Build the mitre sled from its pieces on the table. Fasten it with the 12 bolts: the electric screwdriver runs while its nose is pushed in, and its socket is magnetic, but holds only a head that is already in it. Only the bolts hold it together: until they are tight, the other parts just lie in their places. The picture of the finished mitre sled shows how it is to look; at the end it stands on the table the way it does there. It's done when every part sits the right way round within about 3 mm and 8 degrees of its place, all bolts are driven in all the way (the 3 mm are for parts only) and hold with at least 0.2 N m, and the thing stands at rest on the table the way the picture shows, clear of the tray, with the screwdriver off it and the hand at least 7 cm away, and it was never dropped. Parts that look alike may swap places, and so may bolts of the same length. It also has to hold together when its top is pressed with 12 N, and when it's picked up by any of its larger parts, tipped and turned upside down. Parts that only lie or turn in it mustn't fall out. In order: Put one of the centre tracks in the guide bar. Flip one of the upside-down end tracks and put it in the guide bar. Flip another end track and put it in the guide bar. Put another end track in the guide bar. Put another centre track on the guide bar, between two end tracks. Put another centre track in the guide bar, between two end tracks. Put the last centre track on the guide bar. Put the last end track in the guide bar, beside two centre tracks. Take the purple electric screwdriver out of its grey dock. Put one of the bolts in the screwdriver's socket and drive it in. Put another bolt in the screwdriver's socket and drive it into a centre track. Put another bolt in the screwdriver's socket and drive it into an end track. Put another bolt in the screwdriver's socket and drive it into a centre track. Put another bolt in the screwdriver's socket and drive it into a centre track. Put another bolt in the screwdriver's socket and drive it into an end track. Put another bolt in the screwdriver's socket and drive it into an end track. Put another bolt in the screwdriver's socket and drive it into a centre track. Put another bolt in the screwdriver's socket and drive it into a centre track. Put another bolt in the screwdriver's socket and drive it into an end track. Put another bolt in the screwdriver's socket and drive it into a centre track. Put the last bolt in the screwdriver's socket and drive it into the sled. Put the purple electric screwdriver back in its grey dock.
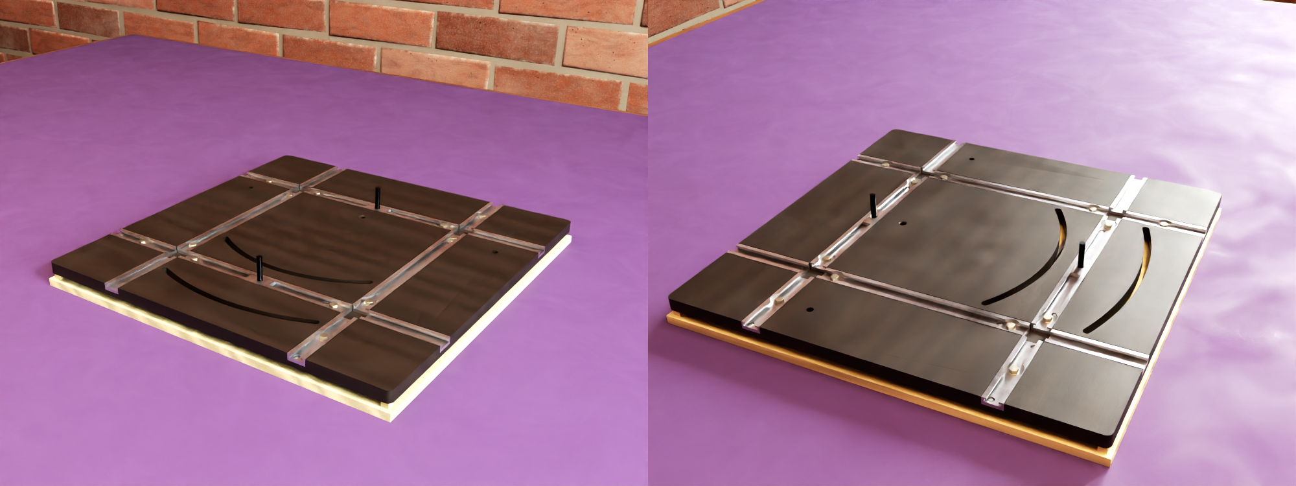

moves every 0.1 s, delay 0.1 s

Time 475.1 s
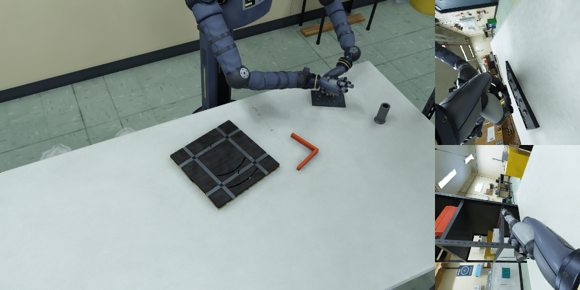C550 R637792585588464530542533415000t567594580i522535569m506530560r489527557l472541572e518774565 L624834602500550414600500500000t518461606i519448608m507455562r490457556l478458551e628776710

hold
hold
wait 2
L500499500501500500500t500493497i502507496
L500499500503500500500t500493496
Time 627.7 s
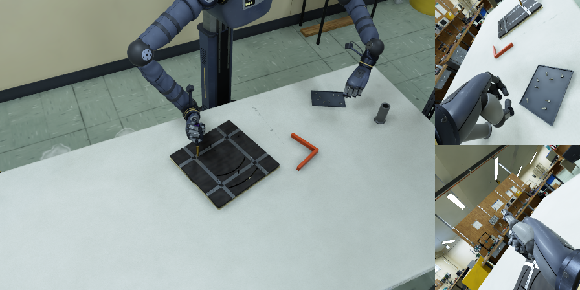C550 R492793510579487440439480424000t566595580i521534565m506530559r489526554l472540572e430742558 L641822591500600500560501580001t518465606i519441608m507457574r490460566l478461559e643759684

R500505500
hold
hold
hold
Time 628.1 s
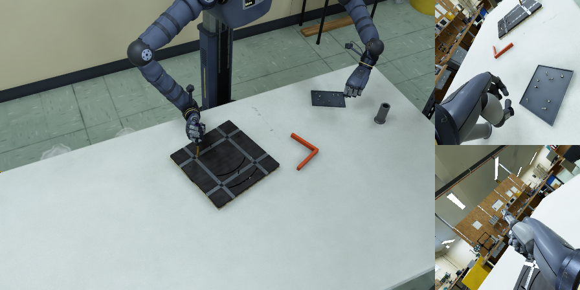C550 R492793510579488440439480424000t566595580i521534565m506530559r489526554l472540572e430742558 L641822591500600500560501580001t518465606i519441608m507457574r490460566l478461559e643759684

hold
hold
hold
hold
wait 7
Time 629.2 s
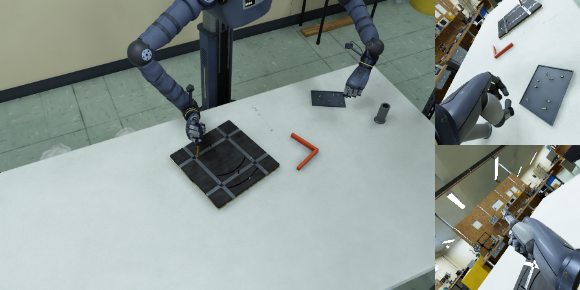C550 R492793510579488440439480424000t566595580i521534565m506530559r489526554l472540572e430742558 L641822591500600500560501580001t518465606i519441608m507457574r490460566l478461559e643759684

hold
hold
hold
hold
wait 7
